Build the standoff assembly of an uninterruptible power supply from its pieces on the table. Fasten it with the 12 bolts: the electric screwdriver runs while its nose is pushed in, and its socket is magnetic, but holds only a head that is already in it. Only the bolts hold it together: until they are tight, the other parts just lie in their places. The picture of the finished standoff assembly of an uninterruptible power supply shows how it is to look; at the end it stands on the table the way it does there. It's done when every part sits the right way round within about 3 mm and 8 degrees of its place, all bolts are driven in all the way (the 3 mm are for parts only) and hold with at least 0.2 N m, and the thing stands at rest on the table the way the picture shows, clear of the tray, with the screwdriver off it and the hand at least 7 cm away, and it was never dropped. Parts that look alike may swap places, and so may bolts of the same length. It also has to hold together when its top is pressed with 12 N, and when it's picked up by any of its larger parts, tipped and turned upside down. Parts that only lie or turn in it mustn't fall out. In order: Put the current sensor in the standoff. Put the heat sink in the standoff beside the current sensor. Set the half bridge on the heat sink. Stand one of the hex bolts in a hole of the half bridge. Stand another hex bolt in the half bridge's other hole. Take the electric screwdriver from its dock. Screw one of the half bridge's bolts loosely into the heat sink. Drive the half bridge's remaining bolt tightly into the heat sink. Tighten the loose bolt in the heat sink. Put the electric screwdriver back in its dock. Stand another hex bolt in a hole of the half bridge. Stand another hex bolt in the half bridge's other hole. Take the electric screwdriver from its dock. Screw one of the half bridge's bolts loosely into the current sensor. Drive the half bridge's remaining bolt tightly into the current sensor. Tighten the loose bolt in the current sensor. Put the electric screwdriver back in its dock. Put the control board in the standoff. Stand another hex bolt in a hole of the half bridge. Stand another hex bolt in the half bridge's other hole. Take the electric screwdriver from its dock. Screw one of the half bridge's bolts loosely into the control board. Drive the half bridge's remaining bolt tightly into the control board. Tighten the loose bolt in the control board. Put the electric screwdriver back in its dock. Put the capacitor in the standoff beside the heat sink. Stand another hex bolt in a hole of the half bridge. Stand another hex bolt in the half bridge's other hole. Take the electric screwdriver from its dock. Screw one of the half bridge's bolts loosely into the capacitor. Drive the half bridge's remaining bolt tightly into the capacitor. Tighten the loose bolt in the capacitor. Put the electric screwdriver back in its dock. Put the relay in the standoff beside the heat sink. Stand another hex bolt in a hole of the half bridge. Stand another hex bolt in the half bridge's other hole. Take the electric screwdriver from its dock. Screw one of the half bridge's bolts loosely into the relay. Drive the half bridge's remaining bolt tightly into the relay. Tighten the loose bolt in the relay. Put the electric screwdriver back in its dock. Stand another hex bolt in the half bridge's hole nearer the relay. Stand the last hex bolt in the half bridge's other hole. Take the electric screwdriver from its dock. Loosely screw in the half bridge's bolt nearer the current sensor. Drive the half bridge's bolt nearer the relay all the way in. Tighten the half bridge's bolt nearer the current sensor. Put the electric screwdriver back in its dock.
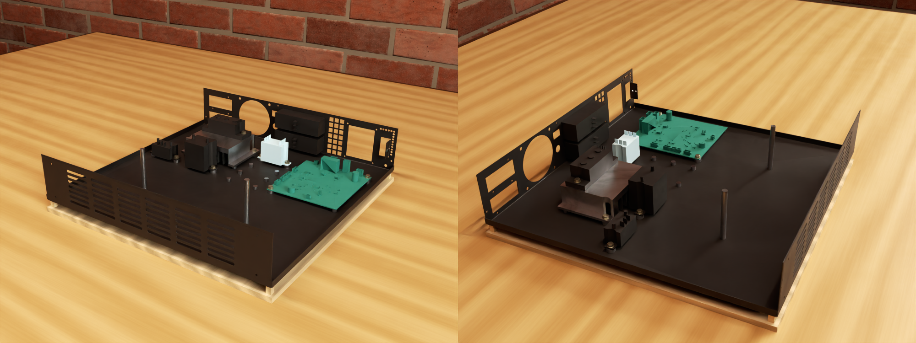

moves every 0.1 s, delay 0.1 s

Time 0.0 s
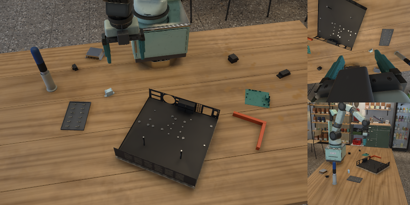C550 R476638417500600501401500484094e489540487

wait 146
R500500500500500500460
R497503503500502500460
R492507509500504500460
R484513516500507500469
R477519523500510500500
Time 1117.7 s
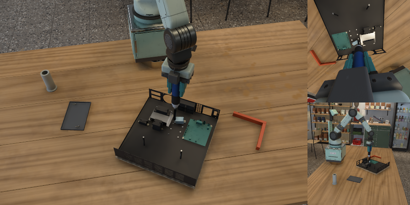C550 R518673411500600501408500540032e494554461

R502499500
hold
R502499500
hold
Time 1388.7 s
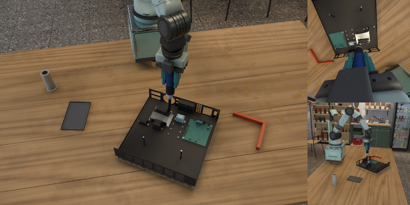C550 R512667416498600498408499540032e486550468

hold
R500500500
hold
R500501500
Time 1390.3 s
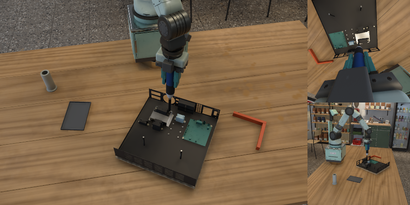C550 R512667416498600498408499540032e486549468

R503493499
R503492499
R502492498
R501494494
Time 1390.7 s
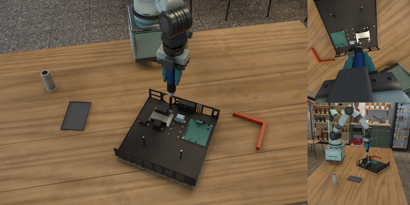C550 R513664416498600498408499540032e487548470

R499497492
R499499495
hold
hold
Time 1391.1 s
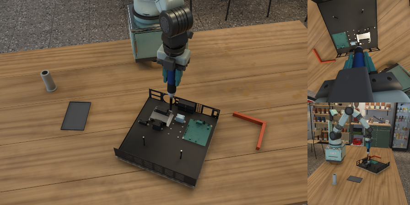C550 R513662414498600498408499540032e487549469

hold
hold
hold
hold
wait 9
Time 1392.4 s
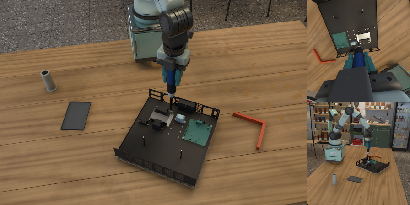C550 R513662414498600498408499540032e487549469

hold
hold
hold
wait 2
R500501501
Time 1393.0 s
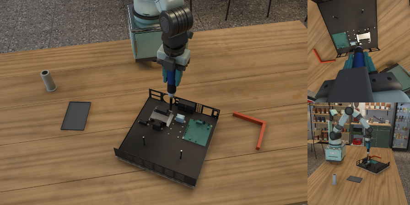C550 R513662414498600498408499540032e487549469

R499503502
R499503502
R499503502
R499504503
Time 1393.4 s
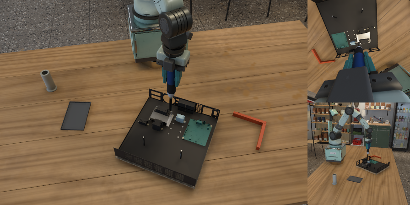C550 R513664414498600498408499540032e487549469

R498504503
R498502502
R498501501
hold
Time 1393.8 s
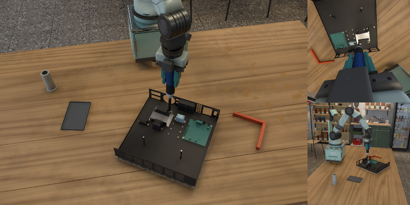C550 R512665415498600498408499540032e487549468

R499500500
R500501500
hold
R500501501
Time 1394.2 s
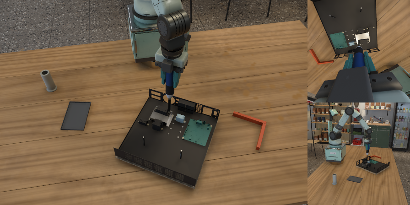C550 R512666415498600498408499540032e486549468

R500501500
R500501500
R500501500
hold
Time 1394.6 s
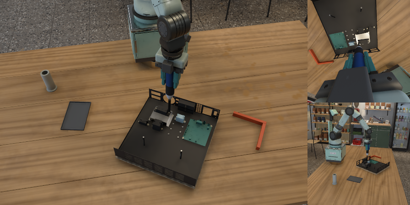C550 R512667415498600498408499540032e487550467

hold
hold
hold
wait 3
R501499501
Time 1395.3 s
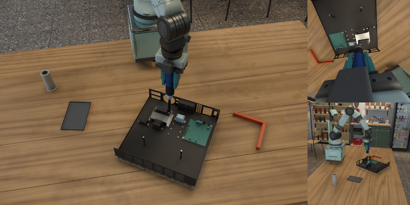C550 R512667415498600498408499540032e487550467

hold
R501500502
hold
R500499501
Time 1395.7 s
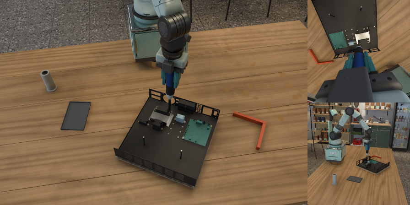C550 R512667416498600498408499540032e487550467

hold
hold
R500500500
R500501500
R500499500
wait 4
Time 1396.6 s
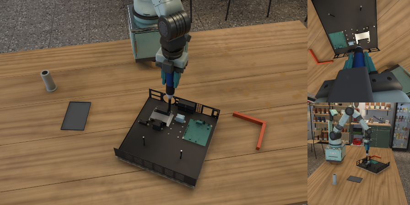C550 R512667416498600498408499540032e487550468

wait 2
R500498500
R500497500
R500496500
R500495500
R501495500
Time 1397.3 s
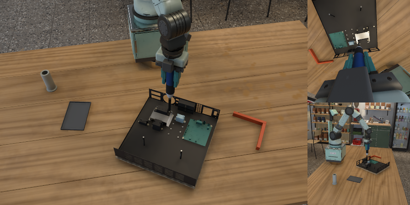C550 R512666416498600498408499540032e487549468

R503494499
R503493499
R503492499
R502493497
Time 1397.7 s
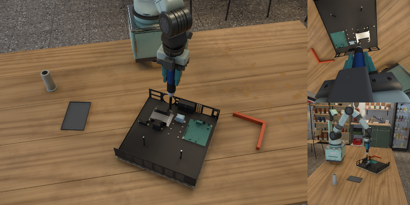C550 R513664416498600498408499540032e487548469

R501495494
R500498494
R500499497
hold
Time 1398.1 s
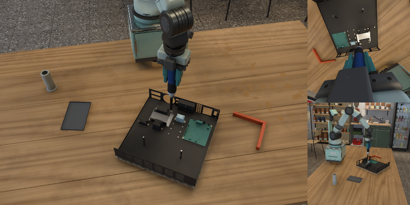C550 R514662414498600498408499540032e487549469

hold
hold
hold
hold
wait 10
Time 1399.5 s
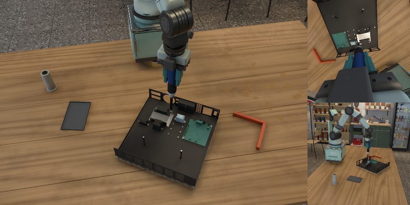C550 R514662414498600498408499540032e487549469

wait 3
R499500500
R499501502
R499502503
R500503503
R500503503
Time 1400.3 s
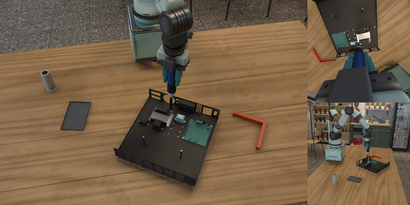C550 R513663415498600498408499540032e487549469

R499503503
R498503503
R498502502
R498501501
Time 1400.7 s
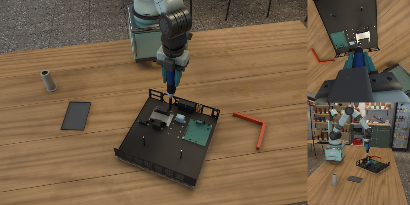C550 R513665416498600498408499540032e487549469

hold
R499500500
R500501500
R500502500
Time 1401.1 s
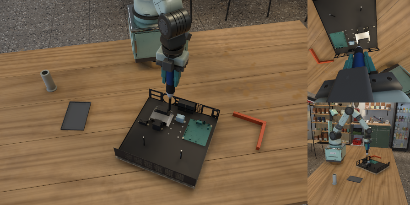C550 R513666416498600498408499540032e487549469

R500502500
R500501500
R500501501
R500501501
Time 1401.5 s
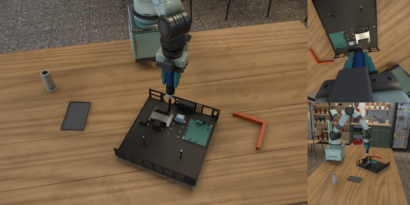C550 R512667416498600498408499540032e487549468

R500502500
R500499500
hold
hold
